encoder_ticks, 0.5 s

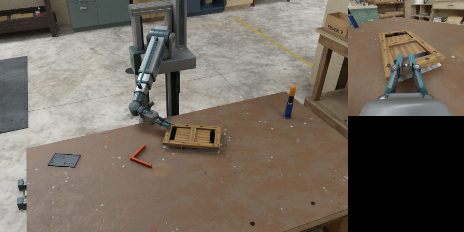R joints 36 62 47 47 88 -75 62, 615 -134 71, 73 66 -17, 67 -74 2, 13. Torso joints 640. Base. Camera 2134 -567 1209, -79 25 -56, 31 95 -2
2454,2751,47,47,3044,1199,2754,13,640,0,0,2048

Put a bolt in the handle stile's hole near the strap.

2454,2770,44,43,3039,1198,2774,13,640,0,0,2048
